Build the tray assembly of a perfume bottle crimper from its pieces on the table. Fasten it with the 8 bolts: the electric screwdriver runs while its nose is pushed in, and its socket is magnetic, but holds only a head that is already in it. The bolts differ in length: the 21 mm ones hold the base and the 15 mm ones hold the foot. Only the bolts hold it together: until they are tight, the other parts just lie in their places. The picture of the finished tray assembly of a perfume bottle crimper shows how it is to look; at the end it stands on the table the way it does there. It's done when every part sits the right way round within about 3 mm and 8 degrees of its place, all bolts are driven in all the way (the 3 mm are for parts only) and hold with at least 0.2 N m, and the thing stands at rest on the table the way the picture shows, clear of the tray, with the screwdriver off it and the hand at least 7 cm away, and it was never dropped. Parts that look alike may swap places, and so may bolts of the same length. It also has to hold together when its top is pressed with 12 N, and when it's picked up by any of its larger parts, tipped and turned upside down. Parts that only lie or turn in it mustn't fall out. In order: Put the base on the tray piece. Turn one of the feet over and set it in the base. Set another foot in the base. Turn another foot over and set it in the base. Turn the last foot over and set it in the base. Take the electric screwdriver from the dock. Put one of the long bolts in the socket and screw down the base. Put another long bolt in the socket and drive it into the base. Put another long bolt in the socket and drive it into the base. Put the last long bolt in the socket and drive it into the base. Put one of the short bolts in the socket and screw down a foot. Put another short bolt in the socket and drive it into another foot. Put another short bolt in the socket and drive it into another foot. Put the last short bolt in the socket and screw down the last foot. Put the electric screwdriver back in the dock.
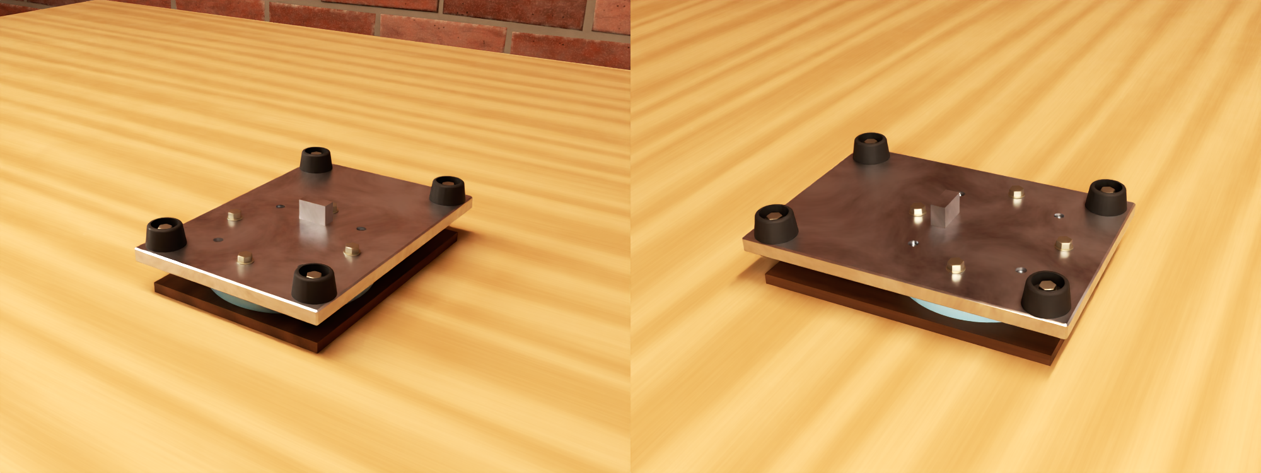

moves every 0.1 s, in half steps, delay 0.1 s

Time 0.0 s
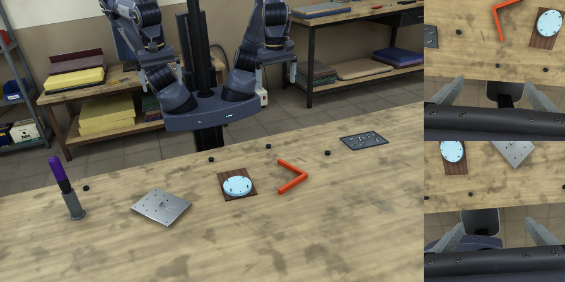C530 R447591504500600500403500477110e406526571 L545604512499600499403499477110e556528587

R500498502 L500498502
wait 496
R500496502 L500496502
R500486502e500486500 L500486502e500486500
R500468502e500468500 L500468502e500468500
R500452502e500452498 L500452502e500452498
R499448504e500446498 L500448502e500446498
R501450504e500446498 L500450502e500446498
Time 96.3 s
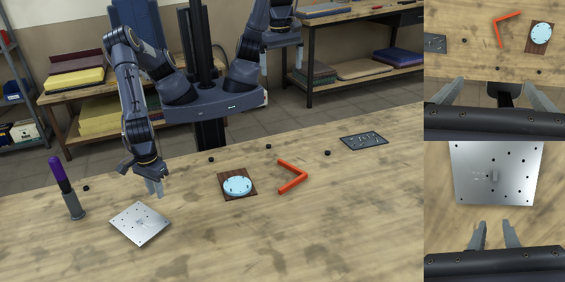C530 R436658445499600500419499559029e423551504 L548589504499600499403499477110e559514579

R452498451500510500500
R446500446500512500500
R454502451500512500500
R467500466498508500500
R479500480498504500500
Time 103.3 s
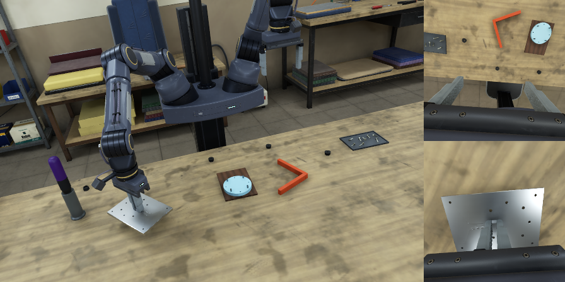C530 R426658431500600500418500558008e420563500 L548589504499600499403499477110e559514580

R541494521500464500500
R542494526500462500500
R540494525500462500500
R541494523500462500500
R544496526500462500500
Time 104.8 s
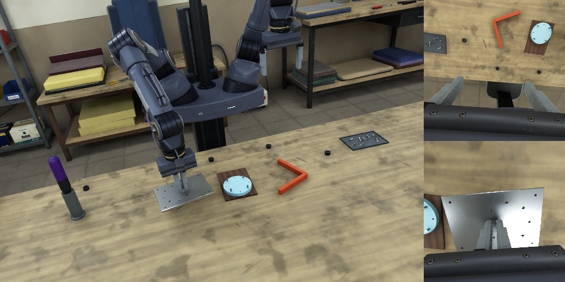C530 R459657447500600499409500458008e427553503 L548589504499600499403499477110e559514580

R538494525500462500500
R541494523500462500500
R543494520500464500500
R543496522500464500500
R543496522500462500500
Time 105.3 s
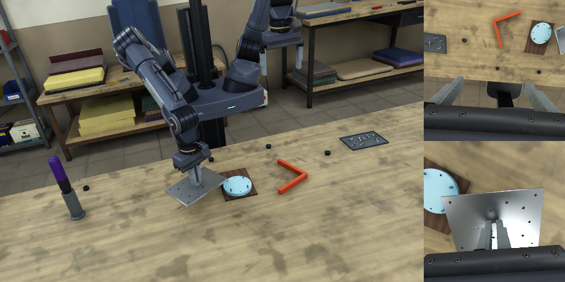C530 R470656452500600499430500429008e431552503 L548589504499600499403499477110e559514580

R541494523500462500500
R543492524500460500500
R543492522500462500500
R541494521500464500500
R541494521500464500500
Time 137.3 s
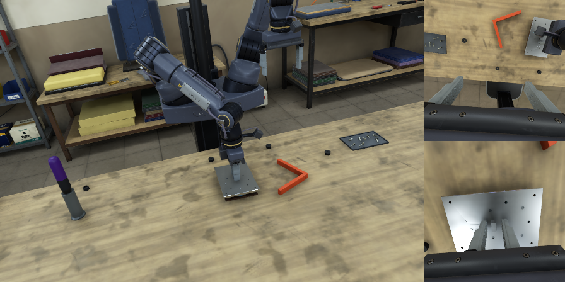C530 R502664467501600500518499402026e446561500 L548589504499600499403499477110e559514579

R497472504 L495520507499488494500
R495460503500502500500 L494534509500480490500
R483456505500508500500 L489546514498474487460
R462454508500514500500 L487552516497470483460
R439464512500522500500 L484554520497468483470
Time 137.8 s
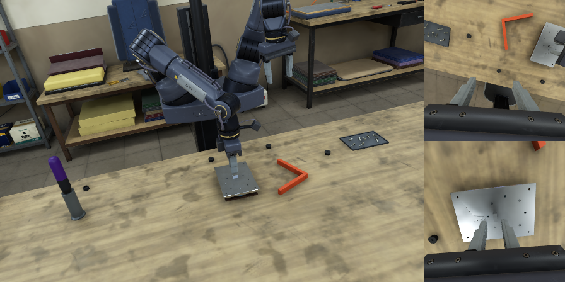C530 R500656467501600499514499401026e444555502 L547598506508600499408507461059e557513578

R425476513500528500500 L482556519497466483500
R414484514500534500500 L482560519495466483500
R408484515500536500500 L485558518493468483500
R404484518502538500500 L483558515493468483500
R406484518502536500500e438470530 L483556515493468483500
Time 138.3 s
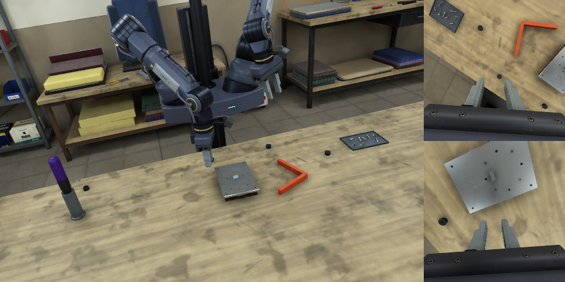C530 R478650471501600499486499401026e430544508 L542614510524597500426518435036e551514573

R404484516500538500500 L483558515491466482500
R408482515500538500500 L485558516489468482500
R414482518500536500500 L489558516489468482500
R413484520500536500500 L489556516487468482500
R409486519500536500500 L489554516487470483500
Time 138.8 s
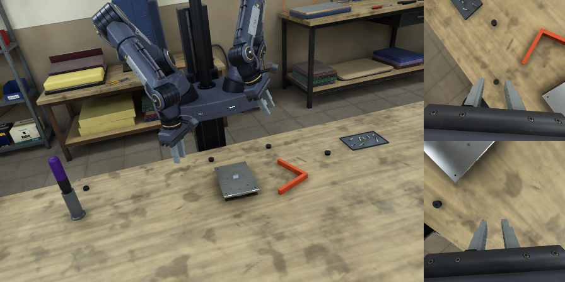C530 R453646475501600499453499412026e415535518 L539630514540592502453522415036e539517561

R404486518502538500500 L489554516485470483500
R406484518502536500500 L489554516485470481500
R408482519500536502500 L489556518483470481500
R410482517500536502500 L489554516483472483500
R409482513500538500500 L489554518481472482500
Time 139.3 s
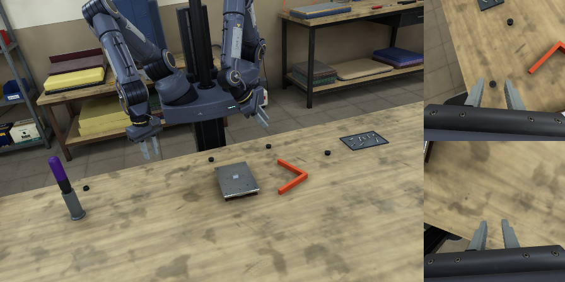C530 R428642479500600499426499432026e405529529 L536645517555584502482515403036e519524551

R409486513500538500500 L489554516481474482500
R410486515500536500500 L487558514482478485500
R410486517500536500500 L490556510486482487500
R408484519500538502500 L494552509489486492500e455554476
R408484519502536502500 L497538508494492497500
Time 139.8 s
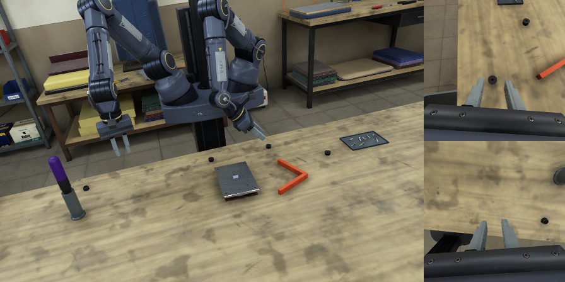C530 R403639483500600498408500462026e399525539 L533660520566575503504501400036e498539545

R408482517500536500500 L497526504498498500500
R404482516500538500500 L500514502
R408480517500536500500
R416482514500534500500
R429484512500530502500
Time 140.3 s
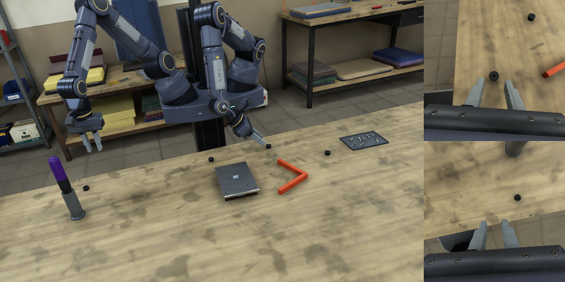C530 R376634487500600499400500497026e394524545 L532665521566575503506499400036e494545542

R445490511500524502500
R464494508500516500500
R479496505500508500500
hold
hold
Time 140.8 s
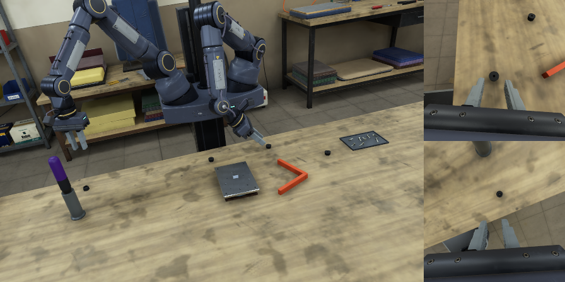C530 R366632489500600499401500511026e393525546 L532665521566575503506499400036e494545542

hold
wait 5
L502502502
L504504503
L508508501
L511512504
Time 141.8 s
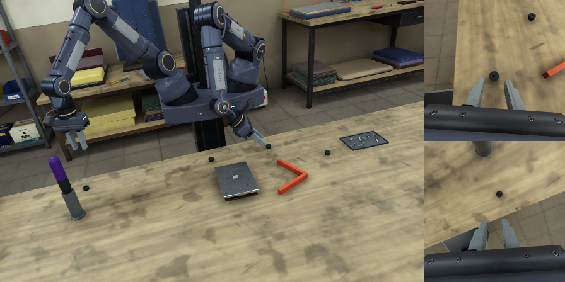C530 R366633489500600499401500511026e393525546 L533665521566575503505499400036e494545541

L517516505
L522518504
L520518503e485520495
L516516503
L511512504
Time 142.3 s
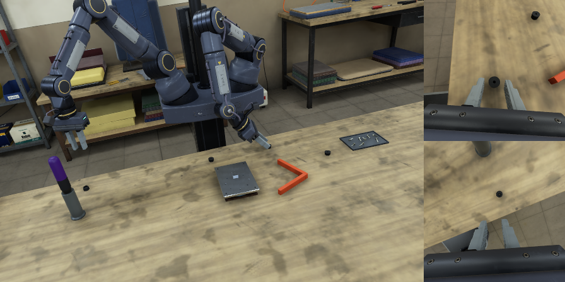C530 R366632489499600499401500511026e393525545 L537670521566575503506499400036e493549540

L510508502
hold
hold
L502500502500500500464
hold
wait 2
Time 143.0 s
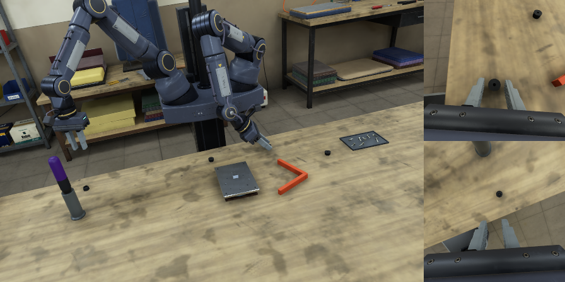C530 R366633489500600499401500511026e393525545 L539672521567575503506500400036e492551539

hold
hold
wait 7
L500498502499500504500
L500498502499500508500
L502496502497500516500
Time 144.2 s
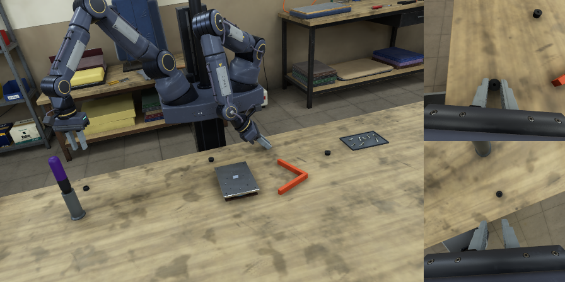C530 R366633489500600499401500511026e393525545 L538672521565576503506499400021e492551539

L502496502498500526500
L500494502499500532500
L500494502498500538500
L500494502497500540500
L500496502497500540500
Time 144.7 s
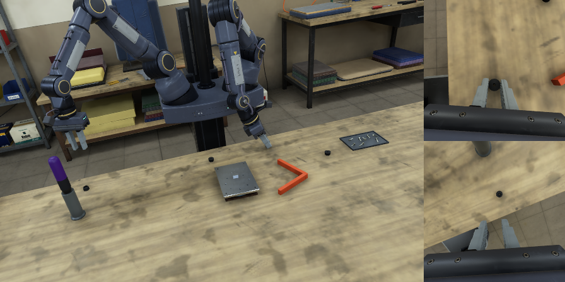C530 R366633489500600499401500511026e393525545 L538671521543590501506499400021e506541538

L500498502498500538500
L499498504497500540500
L500498502497500540500
L500498502499500538500
L498498502499500538500
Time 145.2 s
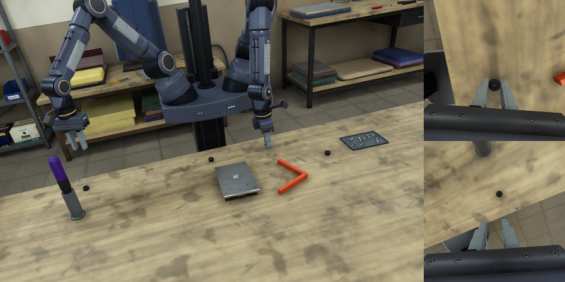C530 R366632489500600499401500511026e393525545 L537670522508600500506499400021e538535538

L498500502497500540500
L500500502497498540500
L500502502497498540500
L500504502497500540500
L499504504497500540500
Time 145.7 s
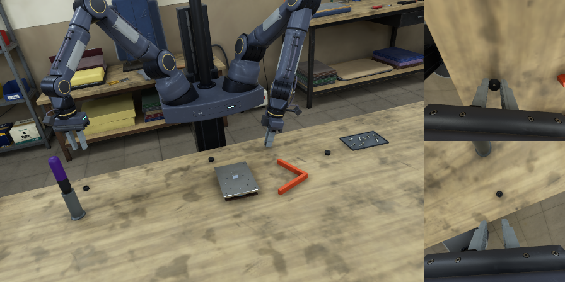C530 R366632489500600499401500511026e393525545 L536670522473596498507500400021e576542547

L499504504498500538500
L497506504498500538500
L497506504498500536500e579592562
L500504502497498532500
L500500500498498524500
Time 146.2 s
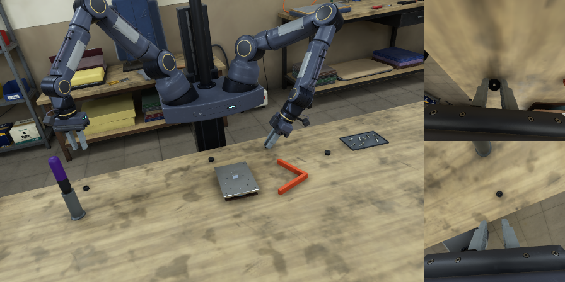C530 R366633489500600499401500511026e393525545 L536671522442581496506500400021e604564563

L500500500500500514515
L500500502499500506509
hold
L500500502500500500500
hold
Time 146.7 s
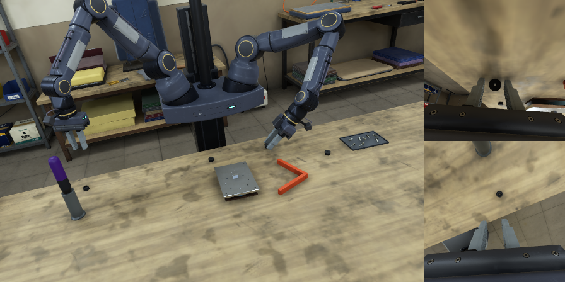C530 R366632489499600499401500511026e393525545 L536671522435576495507499400036e609572570

hold
hold
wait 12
L502498502500500498500
L502498502501500494500
L500498502500500486500
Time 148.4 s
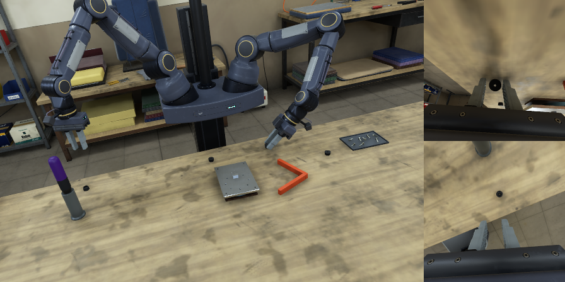C530 R366632489499600499401500511026e393525546 L536671522436576495507500400030e609572569

L498498502500500478500
L496498501501500470500
L498498502502500464500
L498496502502500462500
L498494502502500462500
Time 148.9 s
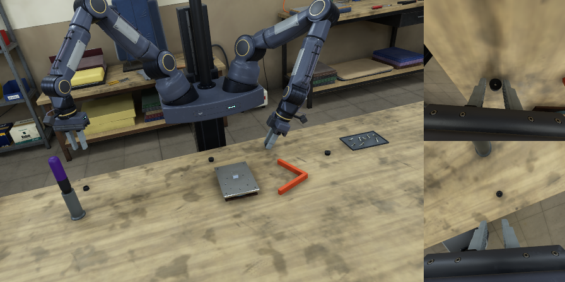C530 R366632489499600499401499511026e393525546 L535671522456590496507499400030e597557558

L498496502502500462500
L500496502502500462500e370440443
L500498500503500460500
L500498500503502460500
L498498500502502462500
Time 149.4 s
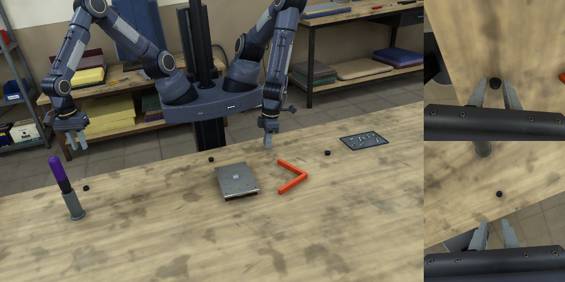C530 R366633489499600499401499511026e393525545 L535671522494600499506499400030e556537540

L500498502502500462500
L502498502502500462500
L502498500503500460500
L502498500501500460500
L502498500501500462500e385526507
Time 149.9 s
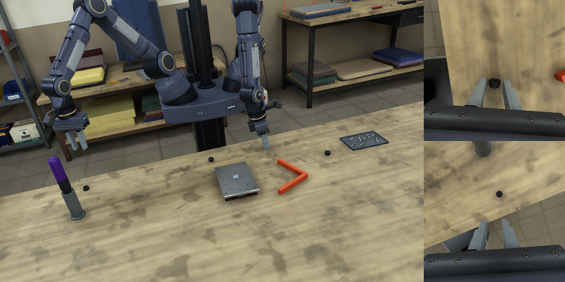C530 R366633489499600499401500511026e393525545 L536671521529596501506499400030e518537537

L502500502502500462500
L500502502503500460500
L499502504502502462500
L499502504502502462500
L500502502502500464500
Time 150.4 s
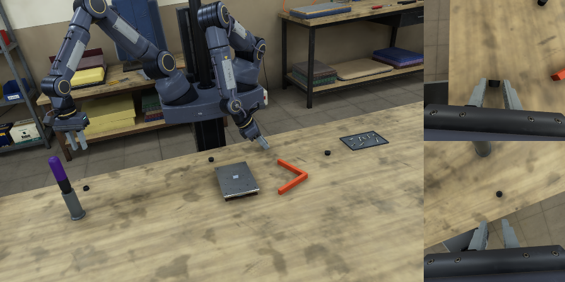C530 R366633489499600499401500511026e393525546 L536671521558582502505499400030e498545539

L500500500501500468500e448548505
L502500502502500476500
L502502502501500484500
L502502500499500492500
hold
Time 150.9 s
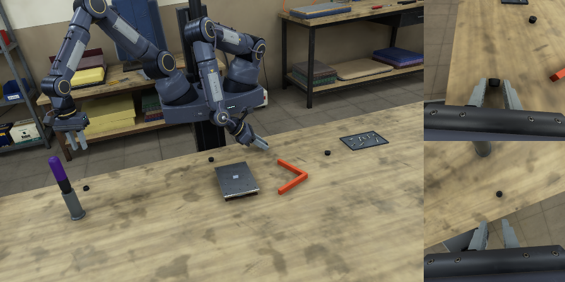C530 R366633489499600499401500511026e393525546 L536672521575566503505499400030e485556541

L502498502
L502498502500500500471
hold
hold
hold
hold
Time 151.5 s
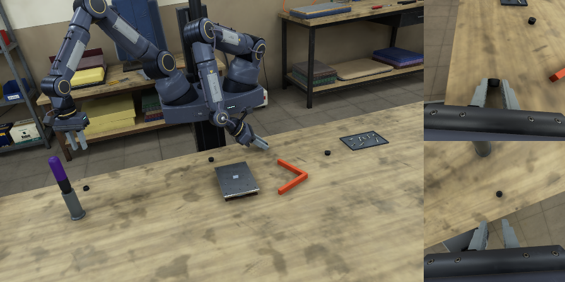C530 R366632489500600499401500511026e393525546 L536672521575566503505499400020e484557541

hold
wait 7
L500496502
L502488502
L501476504
L502460502500500502500
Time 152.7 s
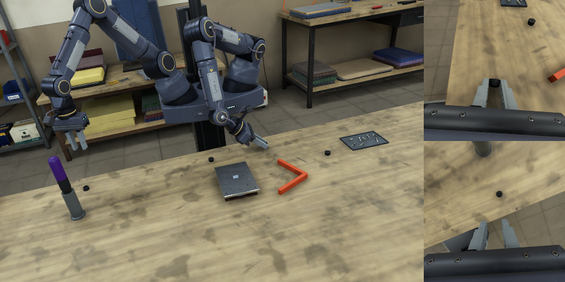C530 R366633489500600499401500511026e393525546 L536670521575566503505499400020e484556542

L498450498499500506500
L495452493500500512500
L492464486499500518500
L489482482500500526500
L485494479499500532500
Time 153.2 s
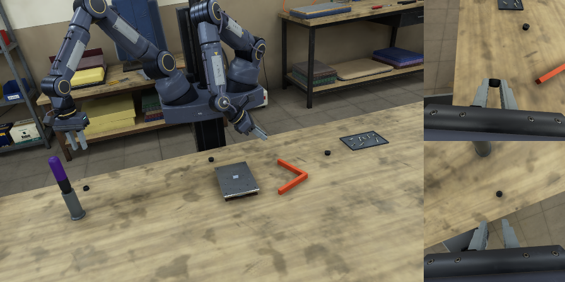C530 R366633489500600499401500511026e393525546 L534659519567574503505499400020e492543545

L483500479498500536500
L481502479498500536500
L482502477498500536500
L482500477498498538500
L482500477498498538500
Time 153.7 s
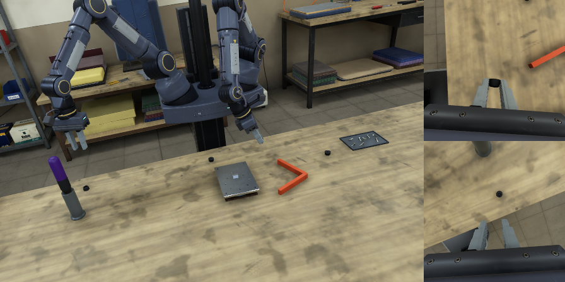C530 R366633489500600499401500511026e393525546 L528660512536593502506500400020e516533543

L482502477496500536500
L480500476496500536500
L480498476498500538500
L480498476498500538500e605512492
L480498476498500538500
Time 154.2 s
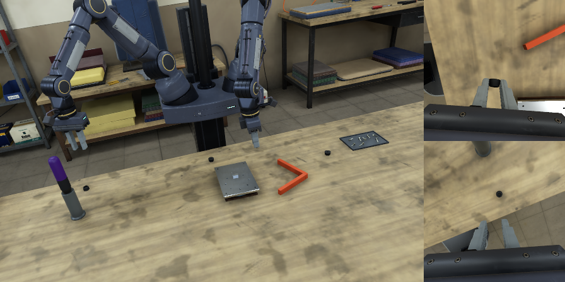C530 R366633489500600499401500511026e393525546 L523660506507600500506499400020e534532541

L480498476498500536500
L482496477498500538500
L484494477498500538500
L484494477498500538500
L481496479498500536500
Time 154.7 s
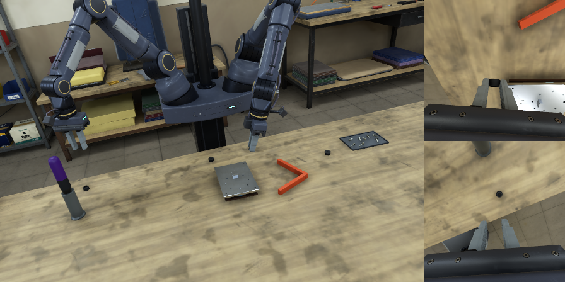C530 R366632489500600499401500511026e393525545 L518658499473596498507500400020e559539540

L481496479498500538500
L482494477498500538500
L482494477498500538500
L482494477496500538500
L484494477496500536500
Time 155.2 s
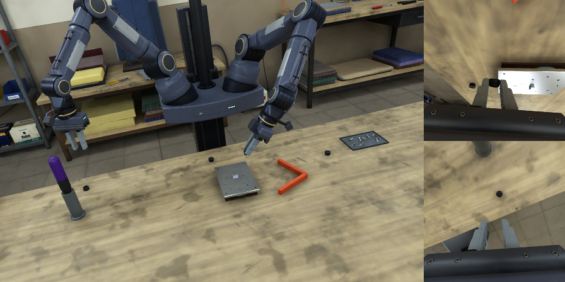C530 R366632489500600499401500511026e393525545 L512657492442582496506500400020e580554541

L485500479499498532500
L489508484500498524500
L493518493499500516500
L496520497498500510500
L498518500e508532499
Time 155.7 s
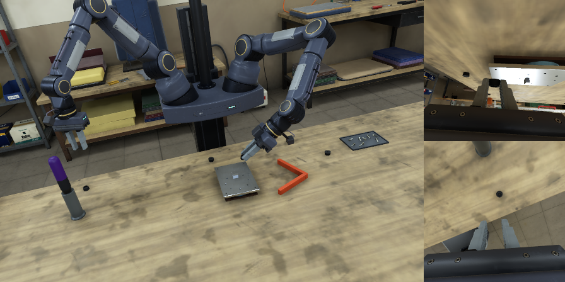C530 R366632489500600499401500511026e393525546 L509659487426567495507500400020e590571541

L500512500
L500506500
hold
hold
hold
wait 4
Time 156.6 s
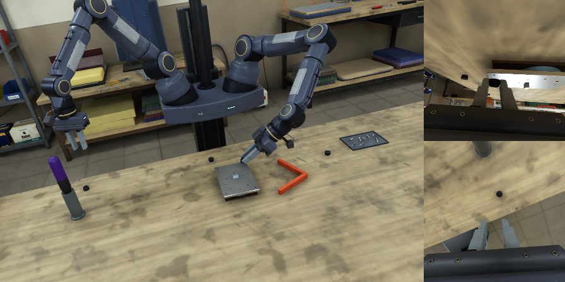C530 R366632489499600499401500511026e393526546 L509661487425566494507500400020e590576541

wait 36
L502500502
L500504502
L500506502
L499506504
L501506504
L501504504
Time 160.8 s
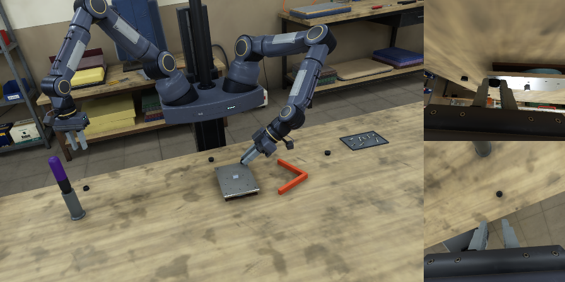C530 R366632489499600499401500511026e393526546 L509663487425566495507500400020e590577541

L502504502500500500515
L502502502500500500511
hold
hold
hold
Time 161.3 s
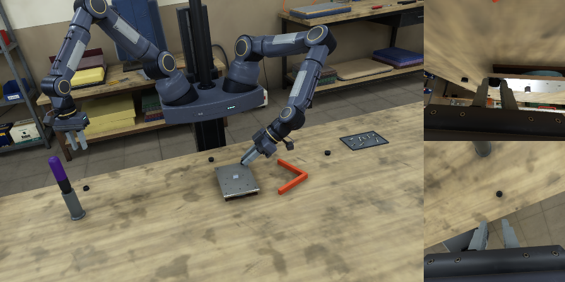C530 R366632489499600499401500511026e393526546 L509664488425566495507500400028e591577541

hold
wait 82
R500500500500500500512 L502496502
R498508498 L504490503
R497522493 L510482502
R491538490e479524478 L522472504503500496500
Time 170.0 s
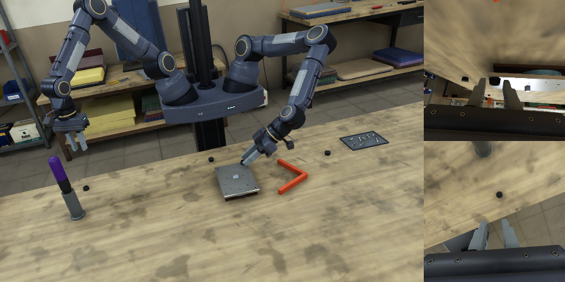C530 R366634488500600499401500510026e393526545 L509663488425566495507500400031e591577541

R488552488 L532470505509498493506
R484562485 L537476506514494488500
R483570481 L546488506521492483500
R483568481 L548498506524492478500
R486564485 L550502505526490476500
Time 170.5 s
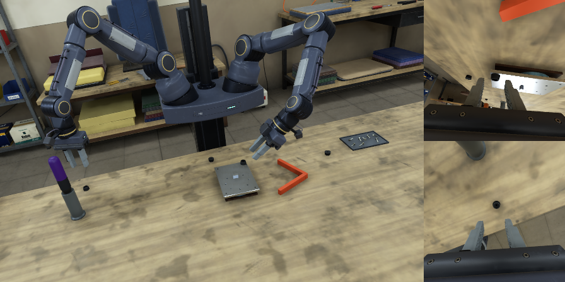C530 R362652483500600500401500511038e386538535 L520658489434575501513513402037e587564542

R491556492 L554502505527490474500
R497542495 L556504506525488474500
R500526498 L556504507525488474500
R502512502 L553504509525488474500e472486485
L552500507523488472500
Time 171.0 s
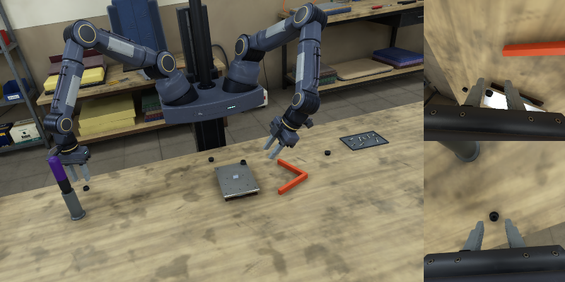C530 R361662481500600499401500511038e383545530 L533659489451586513527530408037e580558540

L554500505521486471500
L554500505521486471500
L554502507521486471500
L551502509522486469500
L551502509520486469500
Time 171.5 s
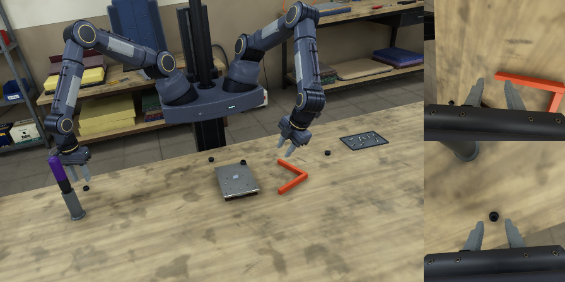C530 R361662482499600499401500511038e383545530 L549660491474592528550537422037e571554535

L554500507517488470500
L554498507517488470500
L554498505518486469500
L556498506516486466500e479518480
L554498505514486468500
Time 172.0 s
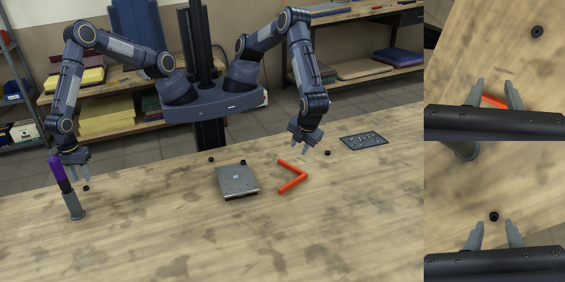C530 R361662482499600499401500511038e383545530 L562660492494592540567533434037e564556531

L554498507514486468500
L554498507514488466500
L552496507512488466500
L552496507512488466500
L552498507510488467500
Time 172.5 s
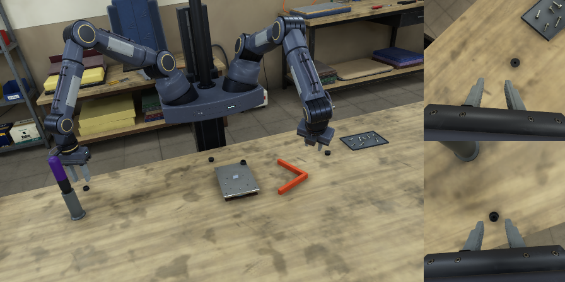C530 R361662481499600499401500511038e383545530 L576659493516585551583517446037e559561526

L548502506509490469500
L542508505507492473500
L530518503506494479500
L520522503502496486500
L510522502
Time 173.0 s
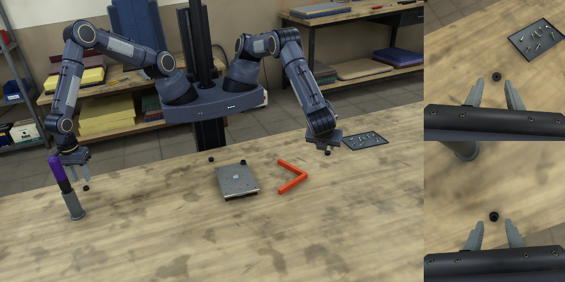C530 R361662481500600499401500511038e383545530 L587663494531575559589499454037e554571522

L504516501
L502508502
L502502502
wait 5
R502498502500500500494
R502502502
